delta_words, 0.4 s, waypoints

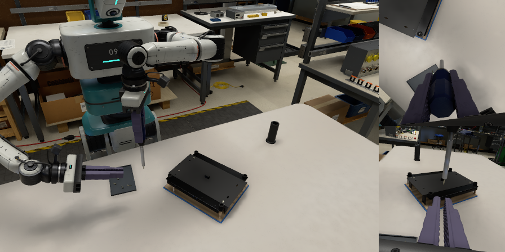R -222 631 633, 93 25 27, 27 0 -96, 7. L -144 488 656, 0 100 -1, -8 -1 -100, 29. Base. Camera 782, 1 57 82, 100 -2 0

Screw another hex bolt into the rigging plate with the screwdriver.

R left 14 down 19 away 19 tipnear 4 tipleft 17 open 1 L right 67 down 46 away 46 tipaway 0 close 29 B500500500
